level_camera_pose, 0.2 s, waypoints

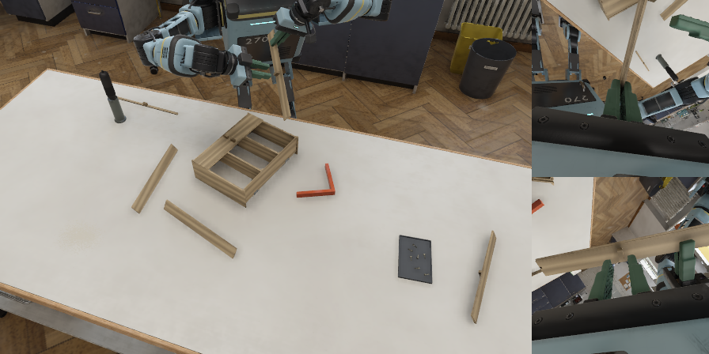R -15 746 1089, 81 46 36, -17 -41 90, 23. L 17 713 1201, -55 81 22, -81 -46 -36, 4. Base. Camera 1107, -1 75 66, 100 2 0
R496686522581546536483459590023 L504678550445581522419454464004 B500500500

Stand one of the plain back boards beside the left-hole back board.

R499688524582545536484457589023 L504678550445581522419454464000
